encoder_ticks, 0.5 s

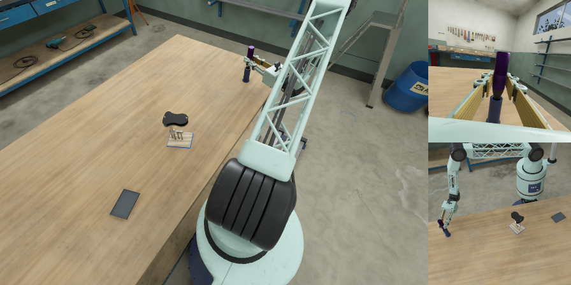R joints 85 71 95 114 84 12, 424 -893 156, 94 -33 0, -33 -94 0, 35. Torso joints 166. Base. Camera 19 148 825, 31 -49 -82, -84 -54 0
3010,2857,3133,3348,3009,2190,35,166,0,0,2048

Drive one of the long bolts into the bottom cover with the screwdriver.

3010,2776,3174,3341,2992,2227,24,166,0,0,2048
